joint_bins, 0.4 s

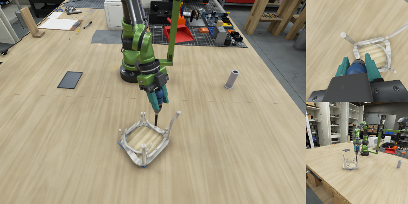R joints 5 10 20 105 0 51 -54, 431 144 214, 30 30 -90, 72 -70 1, 38. Camera 835 110 656, -68 1 -73, -2 100 3

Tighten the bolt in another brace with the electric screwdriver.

128 129 128 129 129 126 129 79
